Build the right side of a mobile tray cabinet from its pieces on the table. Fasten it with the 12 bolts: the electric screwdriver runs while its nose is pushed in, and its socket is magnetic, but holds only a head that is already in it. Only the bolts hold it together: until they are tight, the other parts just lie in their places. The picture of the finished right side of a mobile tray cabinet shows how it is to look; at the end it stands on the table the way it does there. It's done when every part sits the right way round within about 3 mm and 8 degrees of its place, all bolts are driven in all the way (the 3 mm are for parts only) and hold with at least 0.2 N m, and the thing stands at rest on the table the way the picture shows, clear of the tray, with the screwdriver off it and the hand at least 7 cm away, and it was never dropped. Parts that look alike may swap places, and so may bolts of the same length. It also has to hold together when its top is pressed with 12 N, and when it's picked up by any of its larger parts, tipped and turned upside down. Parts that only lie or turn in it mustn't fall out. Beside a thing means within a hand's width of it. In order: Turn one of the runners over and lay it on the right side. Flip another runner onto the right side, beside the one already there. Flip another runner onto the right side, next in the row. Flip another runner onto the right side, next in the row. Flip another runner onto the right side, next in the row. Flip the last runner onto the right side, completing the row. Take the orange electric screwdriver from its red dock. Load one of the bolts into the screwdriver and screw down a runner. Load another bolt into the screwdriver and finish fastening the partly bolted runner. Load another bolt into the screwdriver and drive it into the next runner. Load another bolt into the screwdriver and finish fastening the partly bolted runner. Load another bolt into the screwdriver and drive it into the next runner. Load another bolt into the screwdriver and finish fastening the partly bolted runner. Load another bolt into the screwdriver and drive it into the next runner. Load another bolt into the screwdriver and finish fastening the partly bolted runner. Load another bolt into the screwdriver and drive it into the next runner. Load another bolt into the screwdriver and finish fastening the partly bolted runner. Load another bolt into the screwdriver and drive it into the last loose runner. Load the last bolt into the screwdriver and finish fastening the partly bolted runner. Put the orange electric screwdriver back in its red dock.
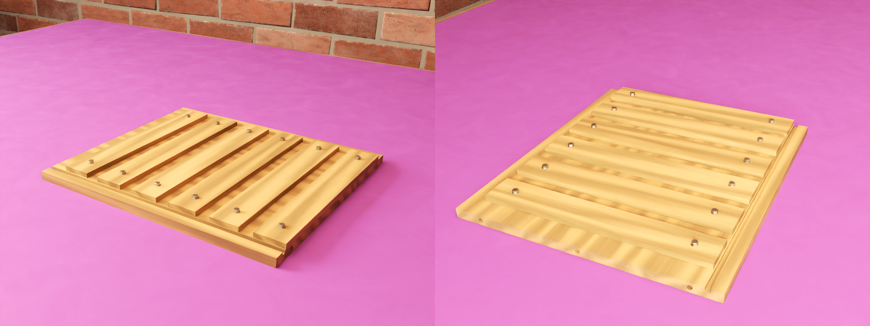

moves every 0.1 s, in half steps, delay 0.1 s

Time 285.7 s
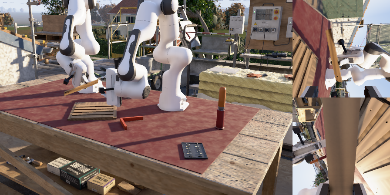C516 R410606675561560448469579553033e386483767 L438597640415503553500400506070e514490659

R525526509542518538500 L577496452495500503500
R522520506531514531500 L558494465496500500500
R516516505521510520500 L540492477496500500500
R512514505516508516500 L531492482497500502500
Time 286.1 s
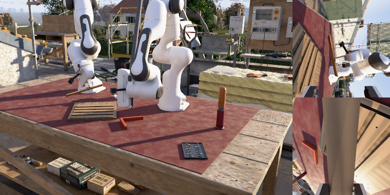C516 R414611677539584463460552576033e389484764 L453596632415504552501401510070e520489657

R513512507515508514500 L531494482497500502500
R513512507513508515500 L531494482497498502500
R513512507513510515500 L533494481497498502500
R515514510515510515500 L538492481496500500500
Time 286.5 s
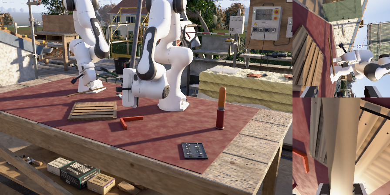C516 R417614679527592472461537584033e390485761 L460595628414504551503401513070e523488657

R517514514514510513500 L542490481494500501500
R519516517514512513500 L544490480494498501500
R518518520516514512500 L546490479495498503500
R519528538519518514500e520502498 L561484475492498502500
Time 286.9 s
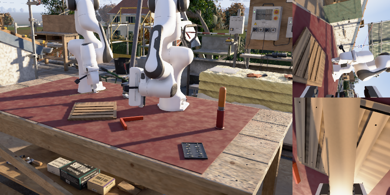C516 R420617682514597481466523591033e393485761 L469593624413506549503402517070e527488658

R523536554525524516500 L579478469490498503500
R521538562522526515500 L592472464489496504500
R513536559517524509500 L593470466488496502500
R510536554511518503500 L593468470486496503500
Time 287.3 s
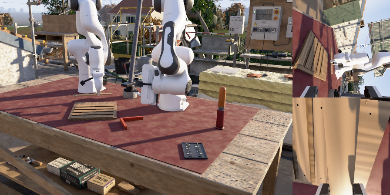C516 R424625692502600494482506598033e397486761 L486588617412508546505403525070e533486659

R507534544510514501500 L594466472484496504500
R503528530507508501500 L596466476484496504500
R503520517503504498500 L595464477482496505500
R500514509 L582468482484496504500
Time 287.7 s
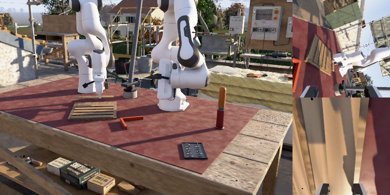C516 R425631701500600500490500600033e399487758 L506581611410511542506407536070e540485663

R499508503 L564474487489498504500
R500504500 L554476490490498503500
L555478492490498503500
R500502500 L569472489487496505500
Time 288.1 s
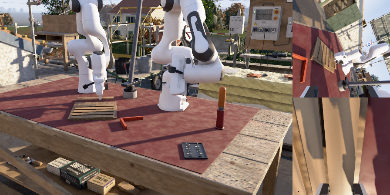C516 R426633701501600500491500600033e400488756 L520575609408512538507411545070e543484666

L584468487482494505500
L595464490480494505500
L595464493480494505500
L594468495481494506500
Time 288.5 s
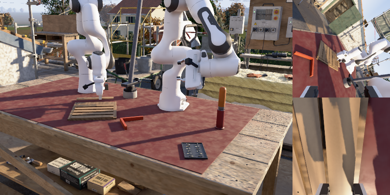C516 R425633701501600500491500600033e400488756 L539568607407514533507418557070e547484667

L595472497479494507500
L597478501479494507500
L598482500476492507500
L598490502476492507500e519520457
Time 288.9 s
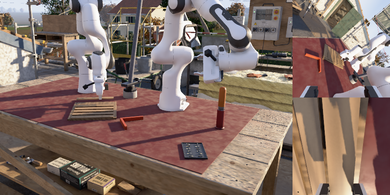C516 R425633701501600500491500600033e400488756 L559562606404515525507429570070e551486664

L596498503477492508500
L594510504475492509500
L594522504474492507500
L590536505473492508500
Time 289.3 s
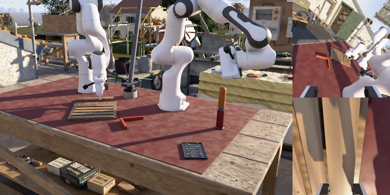C516 R425633701501600500491500600033e400488756 L580562607402514516506444583070e556490655

L588550506473490508500
L581564505471490509500
L573574503471490509500
L564586499469488510500
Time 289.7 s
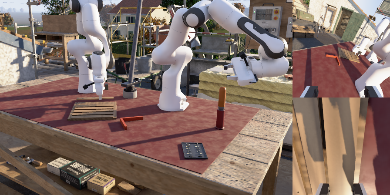C516 R425633701501600500491500600033e400488756 L598573608401512507503464593070e567501645

L558592497469488510500
L546592497468488509500
L537588497470490508500e552570482
L529574498476490507500
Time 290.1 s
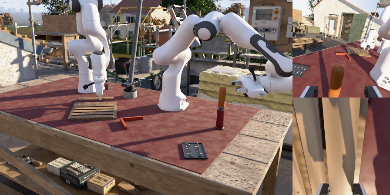C516 R425633701501600500491500600033e400488756 L610592608400505497497486599070e581515639

L519562496481492506500
L514542497486494503500
L507530496492496502500
L503512498
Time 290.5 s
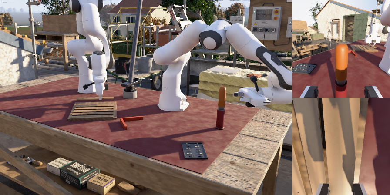C516 R425633701501600500491500600033e400488756 L614603608400501493493499600070e589526638

L500506500
hold
L500500500500500500500
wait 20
R500502500e510502501
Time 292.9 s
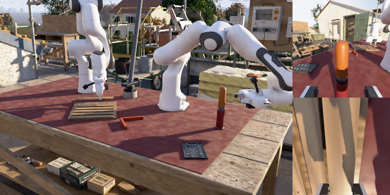C516 R425633701501600500491500600033e400488756 L614604608400501492492500600070e590528638

R500506500
R500512500
R500518500
R500522500501500502500
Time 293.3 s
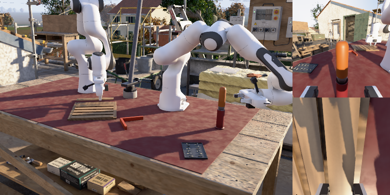C516 R425635701501600500491500600033e401489755 L614604608400501492492500600070e590527638

R500524500e524514482
R498524501
R501520502498500501500
R500514500
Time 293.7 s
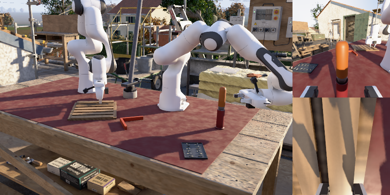C516 R425640701500600501491499600033e405492751 L614604608400501492492500600070e590527638

R500510500
R500506500e512504498
R500504500
hold
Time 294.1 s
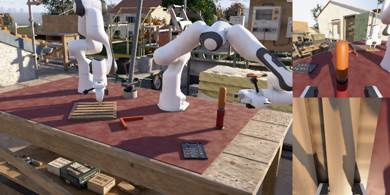C516 R425642701500600500491500600033e407494749 L614604608400501492492500600070e590527638

R500502500
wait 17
R500502500500500500514
R500502500500500500506
hold
hold
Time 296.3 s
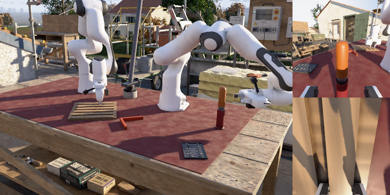C516 R425642701500600500491500600034e408494749 L614604608400501492492500600070e590528638

hold
hold
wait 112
L499500498500500500486
R500496500 L495502498
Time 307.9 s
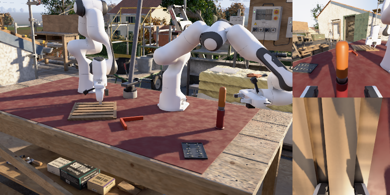C516 R425642701500600500491500600039e408494749 L614604608400501492492500600070e590528638

R500490500 L488506500
R500482500 L477512499
R501474502 L465516499
R503462498500498500500 L456518499
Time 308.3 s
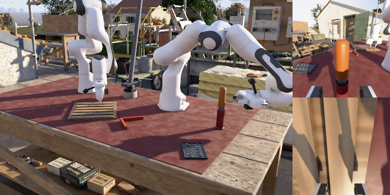C516 R425639701500600500491500600039e407493751 L611606607400500492492500600056e589527637

R503454494500494500521 L453518499
R503446485500488500500 L454514496e474486487
R508440477501478502500 L457508497
R513432465501468502500 L461506499
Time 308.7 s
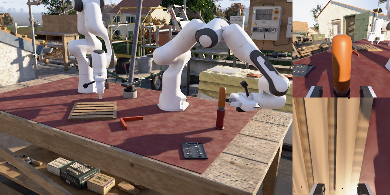C516 R426629699500600500484500599056e403488759 L601610607400500491491500600056e584524635

R517428456500458500500 L465502499
R516426447502450499500 L469500497
R517428445500446500500 L473500497
R518428442500446500500 L481500499
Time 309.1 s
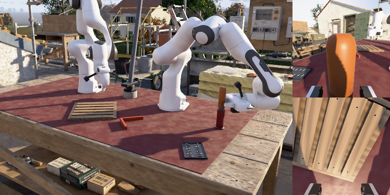C516 R429614690500600501453500588060e397484767 L594610607400500491491500600056e580520634

R520428441500446500500 L488500500500500500460
R520426441500446500500 L496500500500500500460
R520426441500446500500 L499500498500500500460
R520428441500446500500 L500500500
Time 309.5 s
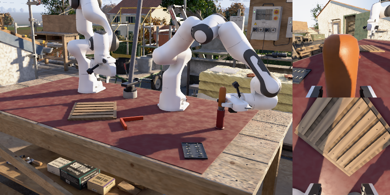C516 R433599677500600501421500561060e396483769 L591610607400500491491500600056e579519634

R520430441500446500500
R520430441500446500500
R519430439500446500500 L500500500500500500460
R520430441498446501500 L500500500500500500465
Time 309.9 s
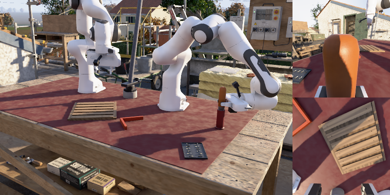C516 R437583665500600501403499524060e397484766 L591610606400500491491500600035e579519634

R521430440497446499500
R520428438499444498500
R519424436500442500500
R519426436500442500500
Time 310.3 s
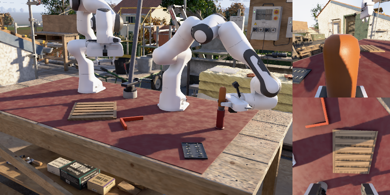C516 R442568651500600501402500482060e399486761 L591610606400500491491500600035e579519634

R520430441500444500500
R516436447500450500500e521524460
R516440452500454500500
R516452459500462500500
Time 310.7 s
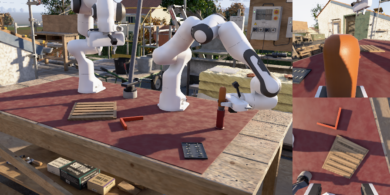C516 R446553639500600501417500444060e403491752 L591610606400500491491500600035e579519634

R511464466500470500500
R509474479498480501500
R504484486498488501500
R501492493
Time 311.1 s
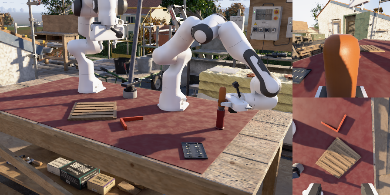C516 R448545633500600500430500428060e405495746 L591610606400500491491500600035e579519634

hold
R500500500
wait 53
L500496500
L500492500
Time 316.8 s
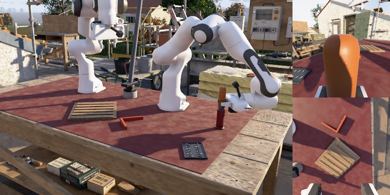C516 R448545632499600500431500428060e406496745 L591610606400500491491500600035e579519634

L502480499
L502472499
L503460501
L501448502e485470513
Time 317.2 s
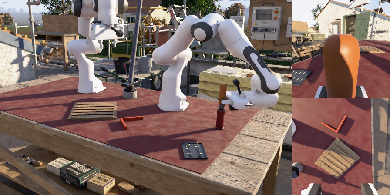C516 R448545632499600500431500428060e406496745 L592606606400500491491500600035e578517635

L502436499
L499430498
L498432501500502500500
L491436500
